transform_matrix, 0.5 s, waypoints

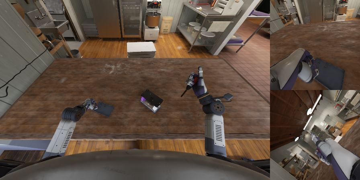R 513 -293 333, 44 87 21, 87 -48 16, 0, tips 68 94 80, 22 40 75, 5 33 60, -12 30 58, -27 40 69. L 463 296 66, 22 -41 -89, -89 -46 -1, 0, tips 18 -42 103, 20 -54 103, 7 -44 69, -10 -40 61, -21 -39 55. Base. Head 0 52. Camera 126 0 697, 61 0 -79, 0 -100 0
right matrix: -0.235 0.866 0.442 0.513 -0.112 -0.475 0.873 -0.293 0.966 0.155 0.208 0.333; gripper: 0.000; thumb: 0.068 0.094 0.080; index: 0.022 0.040 0.075; middle: 0.005 0.033 0.060; ring: -0.012 0.030 0.058; little: -0.027 0.040 0.069
left matrix: 0.409 -0.886 0.220 0.463 -0.786 -0.464 -0.408 0.296 0.464 -0.006 -0.886 0.066; gripper: 0.000; thumb: 0.018 -0.042 0.103; index: 0.020 -0.054 0.103; middle: 0.007 -0.044 0.069; ring: -0.010 -0.040 0.061; little: -0.021 -0.039 0.055
base: 0.000 0.000 0.000
head: -0.001 0.909

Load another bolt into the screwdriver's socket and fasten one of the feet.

right matrix: -0.234 0.866 0.442 0.512 -0.108 -0.474 0.874 -0.293 0.966 0.157 0.204 0.334; thumb: 0.064 0.096 0.080; index: 0.022 0.041 0.072; middle: 0.005 0.034 0.058; ring: -0.012 0.032 0.055; little: -0.028 0.042 0.069
left matrix: 0.394 -0.904 0.167 0.479 -0.840 -0.428 -0.335 0.280 0.374 -0.008 -0.927 0.027; gripper: 0.002; thumb: 0.017 -0.034 0.107; index: 0.018 -0.060 0.108; middle: 0.007 -0.044 0.072; ring: -0.010 -0.040 0.064; little: -0.021 -0.038 0.058
base: 0.000 -0.001 0.000
head: -0.002 0.908
